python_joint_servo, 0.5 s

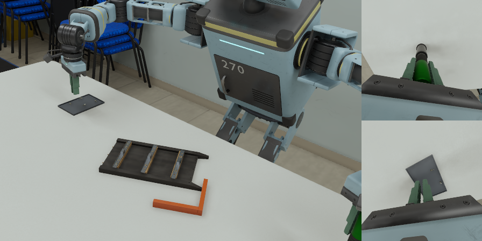R joints 120 75 -95 96 -91 84 -144, 486 -482 837, 0 0 -100, -24 -97 0, 8. L joints 129 61 -95 63 93 -92 -17, 571 545 913, 1 -1 -100, -33 -95 1, 31. Torso joints 351. Base. Camera 1244 571 1461, -70 -51 -50, -63 77 8
right.servo_j([2.097, 1.303, -1.664, 1.677, -1.587, 1.461, -2.520])
right.gripper.move(0.008)
left.servo_j([2.244, 1.059, -1.663, 1.094, 1.628, -1.607, -0.299])
left.gripper.move(0.031)
torso.move(0.351)
base.move(0.000, 0.000, 0.000)

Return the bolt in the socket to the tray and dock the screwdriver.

right.gripper.move(0.009)
left.servo_j([2.243, 1.063, -1.661, 1.101, 1.626, -1.600, -0.297])
left.gripper.move(0.062)
